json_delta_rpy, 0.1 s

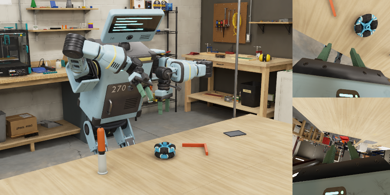R 536 -166 350, 80 -20 -57, -7 91 -41, 39. L 368 70 205, 0 0 -100, 33 -94 0, 60. Base. Camera 1824 -1125 707, -78 58 -22, 60 80 -1

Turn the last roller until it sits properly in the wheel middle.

{"done": true}
